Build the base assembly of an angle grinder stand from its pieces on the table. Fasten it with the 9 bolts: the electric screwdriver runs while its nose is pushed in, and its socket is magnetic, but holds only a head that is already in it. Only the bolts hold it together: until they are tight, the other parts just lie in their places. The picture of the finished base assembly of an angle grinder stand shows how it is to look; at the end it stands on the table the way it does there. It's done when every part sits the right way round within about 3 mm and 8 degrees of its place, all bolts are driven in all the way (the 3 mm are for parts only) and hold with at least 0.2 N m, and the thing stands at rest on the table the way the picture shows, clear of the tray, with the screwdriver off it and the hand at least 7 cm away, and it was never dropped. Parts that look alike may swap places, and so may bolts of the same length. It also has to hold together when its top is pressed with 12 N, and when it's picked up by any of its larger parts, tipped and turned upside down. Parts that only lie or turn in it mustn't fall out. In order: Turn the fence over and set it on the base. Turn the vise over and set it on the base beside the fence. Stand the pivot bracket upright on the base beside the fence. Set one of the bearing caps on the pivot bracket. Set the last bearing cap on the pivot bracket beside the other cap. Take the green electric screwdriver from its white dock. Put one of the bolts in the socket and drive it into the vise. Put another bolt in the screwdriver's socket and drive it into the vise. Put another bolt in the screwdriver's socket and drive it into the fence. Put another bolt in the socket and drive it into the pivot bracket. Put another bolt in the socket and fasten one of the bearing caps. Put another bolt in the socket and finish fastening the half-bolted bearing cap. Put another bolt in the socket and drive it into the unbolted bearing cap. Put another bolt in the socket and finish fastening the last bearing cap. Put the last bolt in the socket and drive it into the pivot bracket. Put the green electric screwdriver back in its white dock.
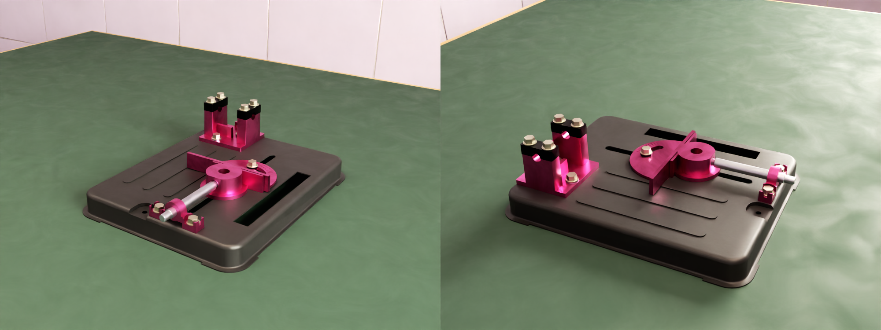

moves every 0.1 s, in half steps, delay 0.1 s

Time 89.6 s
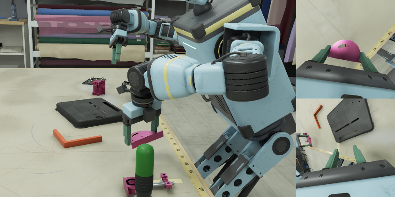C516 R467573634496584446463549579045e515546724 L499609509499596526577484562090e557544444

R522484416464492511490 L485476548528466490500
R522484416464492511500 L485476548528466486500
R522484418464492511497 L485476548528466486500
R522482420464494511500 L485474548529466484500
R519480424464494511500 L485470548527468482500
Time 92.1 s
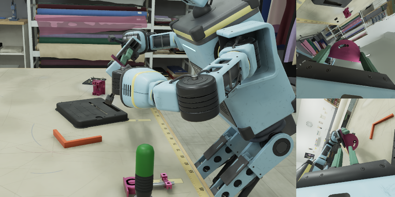C516 R481562584494520402438576520019e501561712 L478570570490505599426433496090e533561456

L499494510507500493500
L499496504502500498500
L500498500
hold
hold
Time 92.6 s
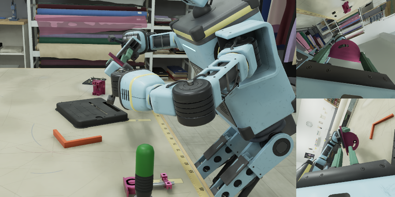C516 R481562584494520402438576520019e501561712 L477568573490499599422439492090e531563458

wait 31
R499500494
R498500484500498500500
R498502469
R498504455500498500500
R499506453
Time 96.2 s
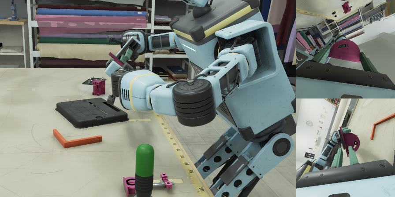C516 R480562580495520402438576519019e498563709 L477568573490500599422438492090e531563458

R500508458
R500506470
R499504482
R497502492
hold
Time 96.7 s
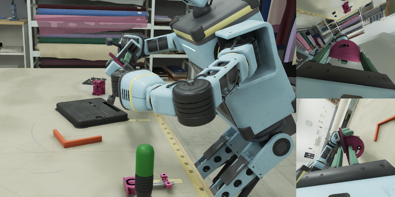C516 R480564570495520402438576519019e491567699 L477568573490499599422438492090e531563458

hold
R500500500500500500481
hold
hold
hold
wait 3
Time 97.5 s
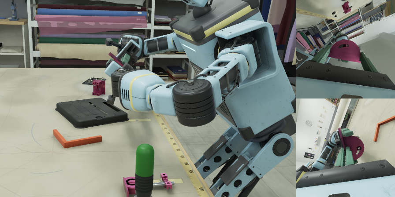C516 R480564570495520402438576519004e491568699 L477568573490499599422439492090e531563458

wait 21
L500500500500500500514
L500500500500500500512
hold
hold
hold
L501502494
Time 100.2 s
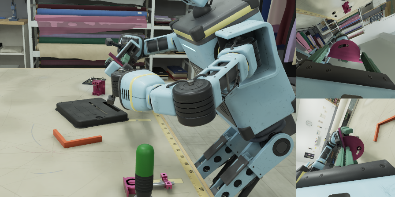C516 R480564570495520402438576519004e491568699 L477568573490500599422439492102e531563458

L502502484
L505502468
L507500452
R500500500 L508500443496500499500
R498502502502500500500 L509502439490500499500
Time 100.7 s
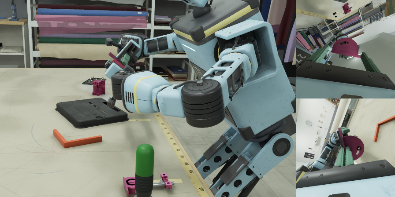C516 R480564570495520402438576519004e491568699 L479569564490500599422439492102e536563454

R493510509508500499500 L509502439482500497500
R490518515516500498500 L508504443474500496500
R483528520525500497500 L509504449468502497500
R478536525533500497500 L509504449464502497500
R474540529537500495500 L512504447464500497500
